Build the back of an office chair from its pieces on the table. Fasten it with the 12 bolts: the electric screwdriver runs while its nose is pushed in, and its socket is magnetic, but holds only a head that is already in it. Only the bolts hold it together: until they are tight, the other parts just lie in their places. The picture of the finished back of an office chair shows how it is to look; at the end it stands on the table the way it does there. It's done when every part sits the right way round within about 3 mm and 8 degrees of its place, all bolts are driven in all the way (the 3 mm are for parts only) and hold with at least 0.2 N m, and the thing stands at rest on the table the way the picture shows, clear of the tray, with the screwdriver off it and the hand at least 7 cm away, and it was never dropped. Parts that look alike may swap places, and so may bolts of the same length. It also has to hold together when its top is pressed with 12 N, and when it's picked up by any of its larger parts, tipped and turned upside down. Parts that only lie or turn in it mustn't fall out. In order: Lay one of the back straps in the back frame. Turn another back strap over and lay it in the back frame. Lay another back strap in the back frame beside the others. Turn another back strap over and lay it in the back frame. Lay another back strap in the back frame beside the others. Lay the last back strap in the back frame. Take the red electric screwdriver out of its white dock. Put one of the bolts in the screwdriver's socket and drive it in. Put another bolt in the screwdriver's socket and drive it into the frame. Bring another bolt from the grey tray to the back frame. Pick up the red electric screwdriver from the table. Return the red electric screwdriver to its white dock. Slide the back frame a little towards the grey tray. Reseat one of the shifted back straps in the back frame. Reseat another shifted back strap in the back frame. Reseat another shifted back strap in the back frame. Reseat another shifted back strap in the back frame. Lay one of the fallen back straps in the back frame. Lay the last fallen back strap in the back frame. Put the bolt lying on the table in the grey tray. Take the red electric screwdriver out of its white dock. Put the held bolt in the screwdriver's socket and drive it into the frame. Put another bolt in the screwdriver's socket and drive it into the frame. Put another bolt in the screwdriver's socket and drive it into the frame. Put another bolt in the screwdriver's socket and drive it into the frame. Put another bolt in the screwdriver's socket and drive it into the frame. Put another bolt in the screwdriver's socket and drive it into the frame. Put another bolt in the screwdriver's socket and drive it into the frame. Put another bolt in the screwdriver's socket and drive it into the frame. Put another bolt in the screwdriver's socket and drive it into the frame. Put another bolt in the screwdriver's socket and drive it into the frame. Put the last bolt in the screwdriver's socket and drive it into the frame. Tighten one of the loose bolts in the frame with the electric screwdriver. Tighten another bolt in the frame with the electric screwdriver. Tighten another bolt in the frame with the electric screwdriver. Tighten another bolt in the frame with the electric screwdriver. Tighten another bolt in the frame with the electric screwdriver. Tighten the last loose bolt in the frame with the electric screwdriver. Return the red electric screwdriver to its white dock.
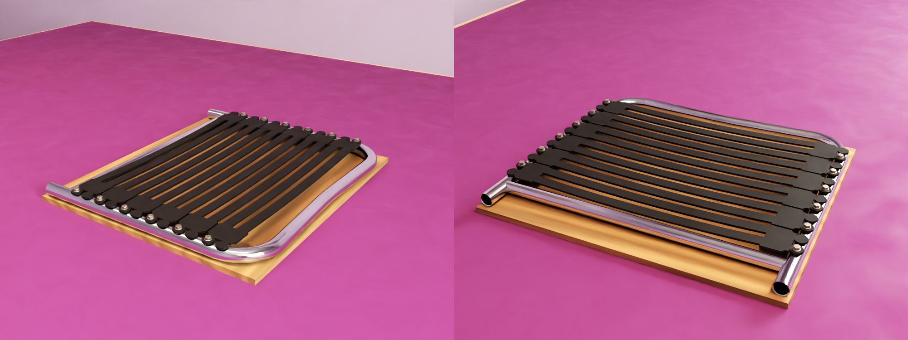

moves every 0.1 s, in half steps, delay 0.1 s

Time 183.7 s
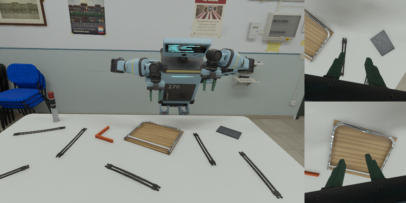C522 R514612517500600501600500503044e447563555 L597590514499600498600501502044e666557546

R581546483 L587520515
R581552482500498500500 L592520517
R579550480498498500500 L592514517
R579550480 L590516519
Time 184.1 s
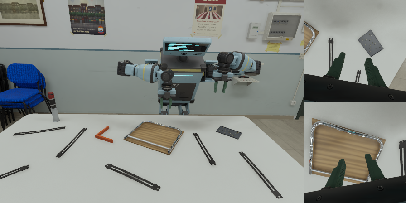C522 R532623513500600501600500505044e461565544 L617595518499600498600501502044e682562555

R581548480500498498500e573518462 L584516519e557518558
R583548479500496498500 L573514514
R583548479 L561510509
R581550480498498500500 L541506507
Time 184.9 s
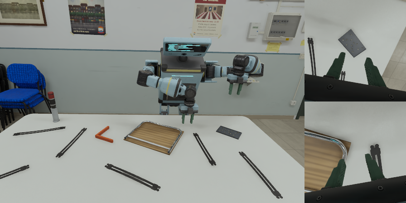C522 R568646505500600501600500508044e496578531 L642599523499600498600501502044e698568571

R555530486500498498500
R538520493
R524512498
hold
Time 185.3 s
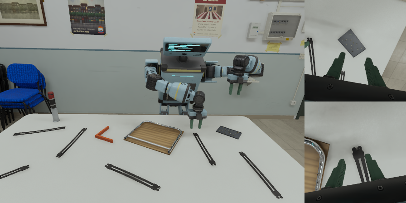C522 R580653502500600501600500509044e509583530 L642599523499600499600501502044e698568571

hold
hold
hold
hold
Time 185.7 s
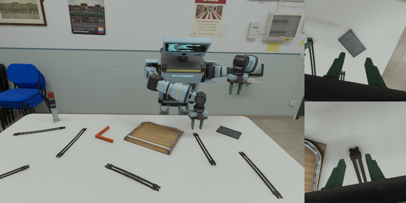C522 R581653502501600500600499509044e511584531 L642599523499600499600501502044e698568571

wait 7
R502500498
R502504494
R503510492500498500500
R505520484
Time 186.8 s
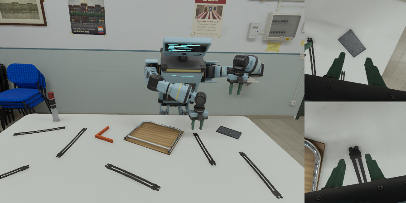C522 R581654501501600500600499509044e511584531 L642599523499600498600501502044e698568571

R504528476500498502500
R502530474
R502530476500498500500
R500528480500498500500
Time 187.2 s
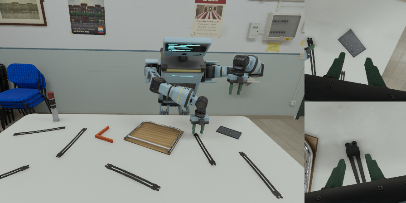C522 R582660496500600501599500510044e515588531 L642599523499600499600501502044e698568571

R499522484
R499514492
R500506498
R500504500
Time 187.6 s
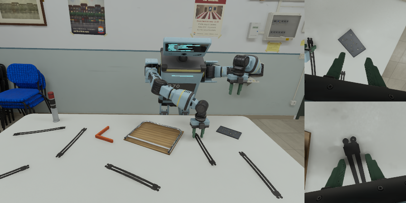C522 R582664493500600501599500511044e518591532 L642599523499600499600501502044e698568571

R500502500
hold
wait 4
R500502498
hold
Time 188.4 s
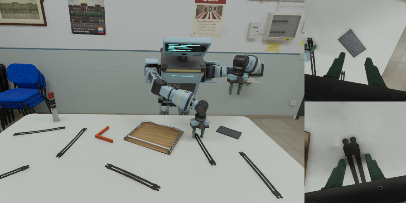C522 R582664493500600501599500511044e518592532 L642599523499600499600501502044e698568571

hold
hold
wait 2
R500500500500500500496
hold
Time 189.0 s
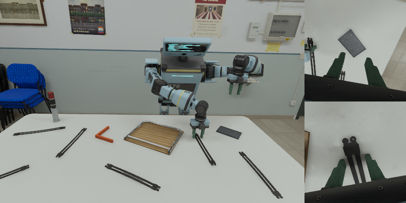C522 R582664493500600501599500511043e518592532 L642599523499600499600501502044e698568571

R500500500500500500496
hold
R500500500500500500496
hold
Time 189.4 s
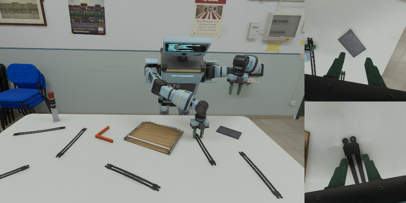C522 R582664493500600501599500511032e518592532 L642599523499600499600501502044e698568571

R500500500500500500496
hold
R500500500500500500496
hold
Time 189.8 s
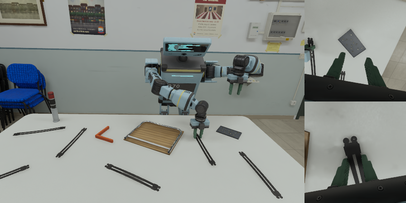C522 R582664493500600501599500511028e518592532 L642599523499600499600501502044e698568571

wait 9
R500496500500500500490
R500490500
R496484498500506500500
R489476493500516500500
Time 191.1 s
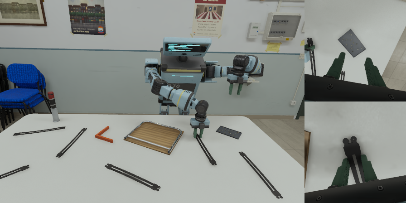C522 R582663493500600501599500511027e518591532 L642599523499600499600501502044e698568571

R481470485498526502500
R472466482498538502500
R468466480496548500500
R464470477496556500500e471472494
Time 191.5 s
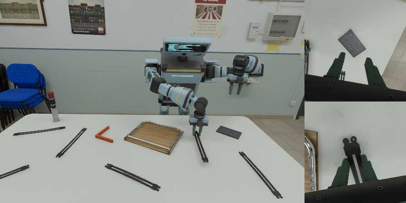C522 R579657490499600500600501492027e515588531 L642599523499600499600501502044e698568571

R462476475496558500500 Le500498500
R458480473496558500500e472482498
R454482472494560498500 Le500494502
R450498476496560500500
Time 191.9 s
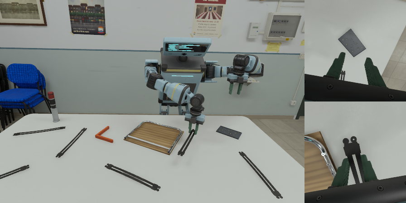C522 R570651484498600497586500450027e509582530 L642599523499600498600501502044e698569571

R449488468494560498500
R448504472496560498500
R447498468494560498500
R449498470494560498500 L500500500
